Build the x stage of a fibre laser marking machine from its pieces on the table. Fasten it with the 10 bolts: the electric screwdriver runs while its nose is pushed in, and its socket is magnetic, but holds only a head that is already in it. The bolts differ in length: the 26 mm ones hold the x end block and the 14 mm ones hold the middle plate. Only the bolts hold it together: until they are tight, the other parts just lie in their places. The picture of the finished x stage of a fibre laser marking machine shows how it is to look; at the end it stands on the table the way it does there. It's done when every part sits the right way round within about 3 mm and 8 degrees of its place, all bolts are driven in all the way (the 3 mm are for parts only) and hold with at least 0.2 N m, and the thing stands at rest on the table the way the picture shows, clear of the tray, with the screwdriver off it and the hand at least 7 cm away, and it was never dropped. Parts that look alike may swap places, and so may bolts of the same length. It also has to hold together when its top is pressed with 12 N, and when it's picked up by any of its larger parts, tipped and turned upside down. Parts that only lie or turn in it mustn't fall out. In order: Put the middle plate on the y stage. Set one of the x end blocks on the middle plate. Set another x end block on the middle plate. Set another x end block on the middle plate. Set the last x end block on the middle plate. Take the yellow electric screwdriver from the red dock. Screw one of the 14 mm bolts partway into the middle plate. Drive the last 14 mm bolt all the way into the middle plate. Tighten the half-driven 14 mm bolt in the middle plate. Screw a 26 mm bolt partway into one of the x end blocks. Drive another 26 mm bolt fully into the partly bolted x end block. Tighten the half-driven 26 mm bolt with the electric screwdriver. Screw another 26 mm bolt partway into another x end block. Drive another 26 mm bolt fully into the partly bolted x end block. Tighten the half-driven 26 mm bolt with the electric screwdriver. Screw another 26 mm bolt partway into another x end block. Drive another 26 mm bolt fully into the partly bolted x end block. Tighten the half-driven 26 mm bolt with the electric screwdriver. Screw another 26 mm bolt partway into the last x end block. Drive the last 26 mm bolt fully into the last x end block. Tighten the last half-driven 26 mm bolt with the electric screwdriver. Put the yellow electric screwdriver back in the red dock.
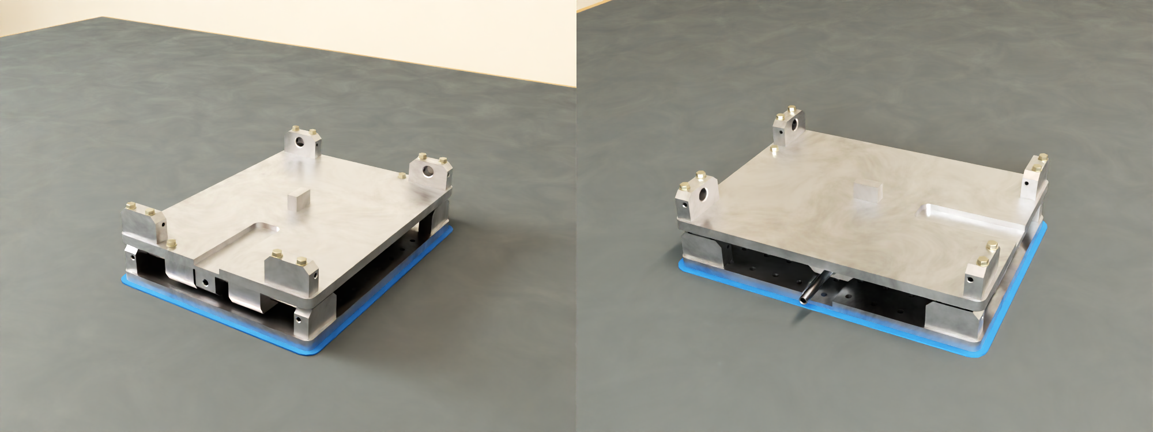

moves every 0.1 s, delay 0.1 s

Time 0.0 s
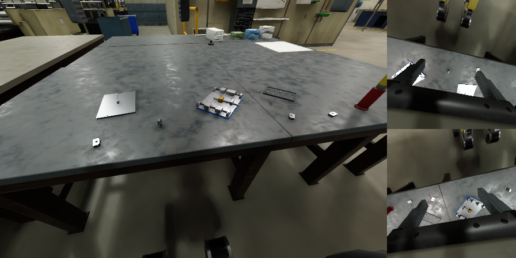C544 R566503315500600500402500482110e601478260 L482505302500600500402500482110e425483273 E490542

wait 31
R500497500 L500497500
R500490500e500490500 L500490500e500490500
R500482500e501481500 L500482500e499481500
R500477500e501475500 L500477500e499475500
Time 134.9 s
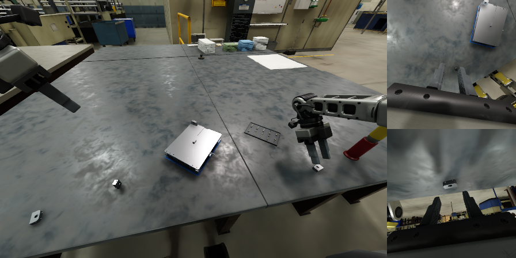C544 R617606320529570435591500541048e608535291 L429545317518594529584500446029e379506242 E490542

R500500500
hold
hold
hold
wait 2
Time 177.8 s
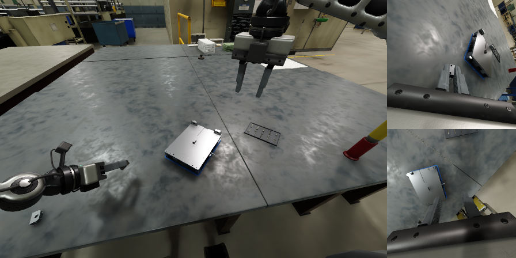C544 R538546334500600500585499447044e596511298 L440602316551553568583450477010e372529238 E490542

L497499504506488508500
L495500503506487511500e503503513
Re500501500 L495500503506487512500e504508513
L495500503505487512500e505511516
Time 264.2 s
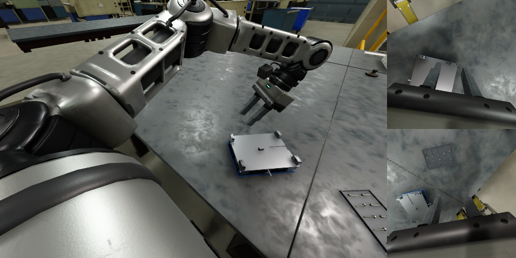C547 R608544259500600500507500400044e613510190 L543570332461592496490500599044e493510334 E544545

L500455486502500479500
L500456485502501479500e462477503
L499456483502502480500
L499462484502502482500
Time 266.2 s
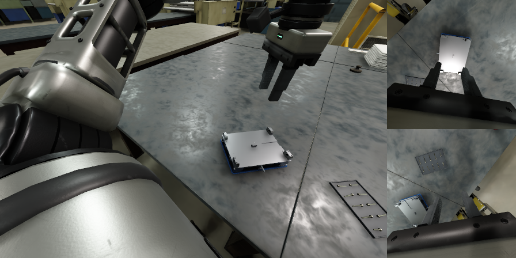C547 R609544254500600500502500400044e612511183 L547545321500600500496500600044e479498335 E544545

R503500488500503500500 L510500495500503500500 B500500453
R503500488500503500500 L510500494500503500500e509496496 B500500447
R503500489500503500500 L509500494501503499500 B500500441
R503500490500502500500 L508499495501503499500 B500500437
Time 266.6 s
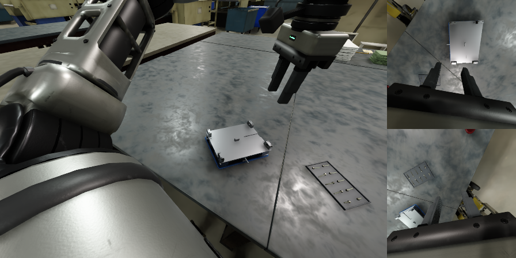C547 R610544249500600500498500400044e611513177 L551545319500600500500500600044e484497333 E544545

R502500491500502500500 L507500495500502500500 B500500433
R502499492500502500500 L507500496500502500500 B500500429
R501499492500502500500 L507500496500502500500 B500500425
R501500492 L506500496 B500500423
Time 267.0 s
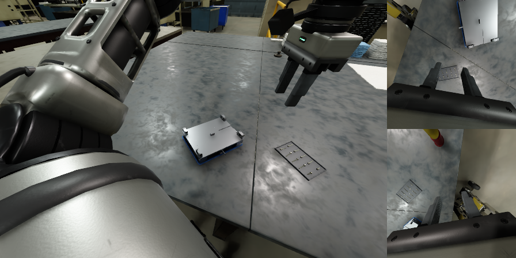C547 R611544245500600500495501400044e611513173 L554545317500600500504500600044e488497332 E544545

R501500493500501500500 L504500497500501500500 B500500421
R501500495500501500500 L504500497 B500500419
R501500496500501500500 L503500498500501500500 B500500417
R501500497 L502500498 B500500416
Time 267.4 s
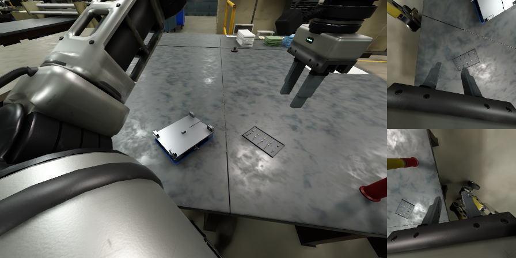C547 R612544243500600501493501400044e610514171 L556545315500600500505500600044e490498331 E544545

R500500498499501500500 L502500499500501500500 B500500416
L501500499 B500500417
R500500501500500500500 L499500500 B500500419
R500500502 L498500501 B500500420
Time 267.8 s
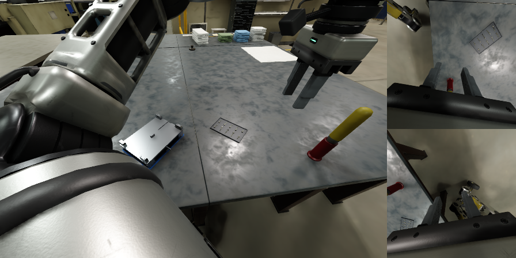C547 R612544242500600500492500400044e610514171 L557545315500600500506500600044e490498331 E544545

R499500502 L498500502 B500500422
R499500503500499500500 L497500502500499500500 B500500425
R499500505 L496500502 B500500429
R499500506500499500500 L495500503500498499500 B500500432
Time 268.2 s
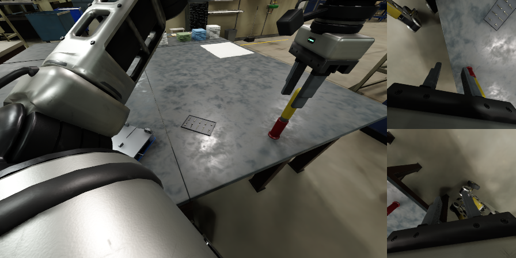C547 R612544243500600500493500400044e611514172 L556545316500600500506500600044e489498332 E544545

R499500506500498500500 L495500504 B500500436
R498500507500498500500 L494500504500498500500 B500500441
R498500508500498500500 L493500504500498500500 B500500446
R498500509500498500500 L493500505500498500500 B500500452
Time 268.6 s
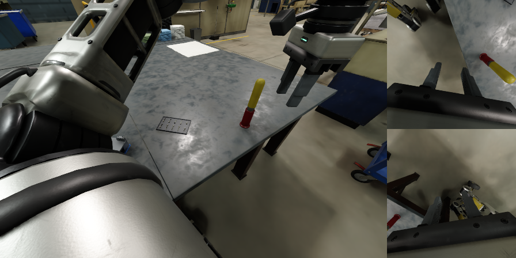C547 R611545246500600501496501400044e611513176 L553545317500600500503500600044e485498333 E544545

R498499510500497500500 L492499505500498500500 B500500458
R497500511500497500500 L491500505500497500500 B500500464
R497500511500498500500 L491500505500497500500 B500500470
R497500511500498500500 L491500506500497500500 B500500476
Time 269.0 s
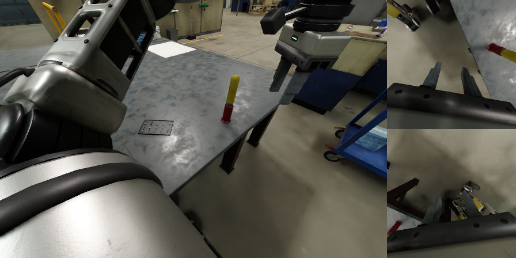C547 R610544251500600501500501400044e612512181 L550545319500600500499500600044e480498334 E544545

R497500512500497500500 L490500506500497500500e489498501 B500500483
R496500513500497500500 L489500506500497500500 B500500491
R496500513500497500500 L489500506500497500500 B501500497
R496500511500497500500 L490500505500498500500 B507500500
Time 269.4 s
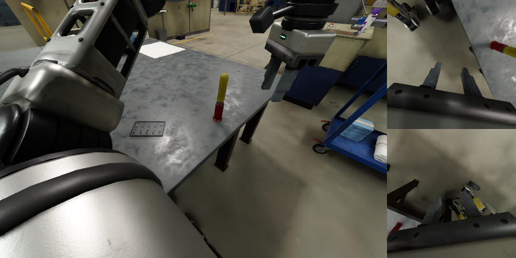C547 R609544256500600500504500400044e613511188 L545545322500600500494500600044e474498335 E544545

R498500508 L493500504500498500500 B516500500
R500500505500499500500 L497501503 B527500499
B537500499
B545500500
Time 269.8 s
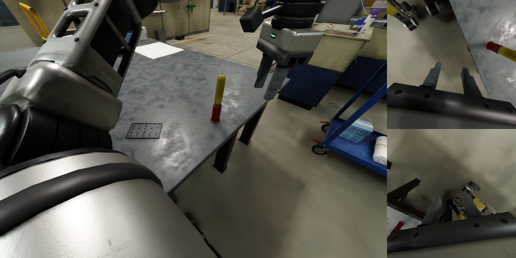C546 R608544259500600501506501400044e615511192 L543545323501600501492499600044e474498337 E544545

R500501502 L500500501 B552500500
R500501501 L500500500 B558500499
R501501500 L501500500 B563500499
B566500499
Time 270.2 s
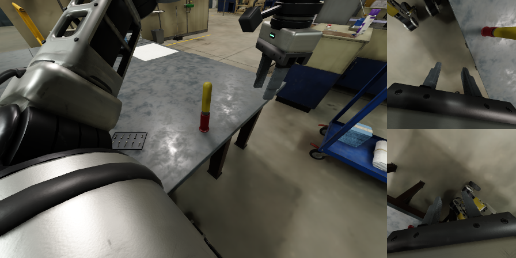C547 R608544259500600501506501400044e616511193 L543545323501600500492500600044e475498338 E544545

B567500499
B566500499
B565500499
B561500499
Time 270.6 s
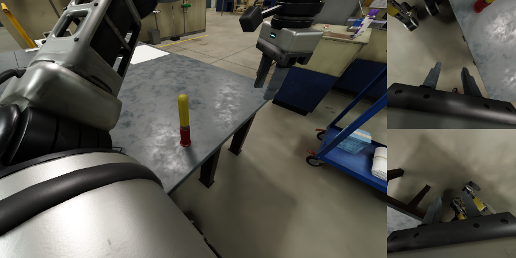C547 R608544259500600500506500400044e615511193 L543545323500600500492500600044e474498338 E544545

B556500500
R499499500 L499500500 B550500500
B543500499
L500500500 B534500499
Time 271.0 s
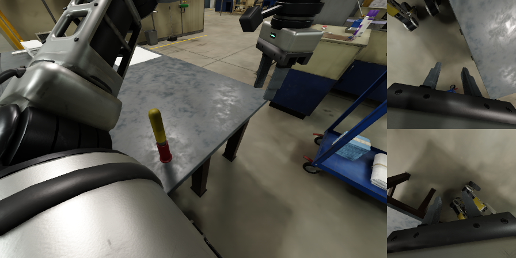C547 R608544259500600500506500400044e614511192 L543545323500600500492500600044e473498337 E544545

B524500500
L499499499 B514500500
B505500501
R499500500500499500500 L498499500500499500500 B500500504
